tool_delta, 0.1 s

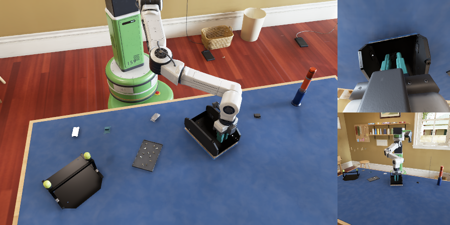R 240 997 723, 0 100 1, -81 1 -59, 19. Base. Camera 1819, 0 75 66, 100 0 0

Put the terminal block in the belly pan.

R500500519500501500481
